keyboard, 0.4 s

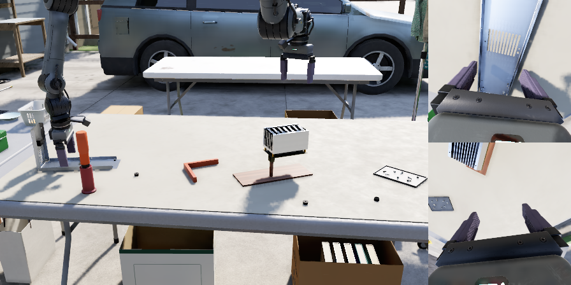R 296 337 1533, 0 100 0, -80 0 60, 94. L -556 601 1456, 0 99 11, 3 11 -99, 94. Base. Camera 642, -1 36 93, 100 2 0

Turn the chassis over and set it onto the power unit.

L> a1 f3 w2
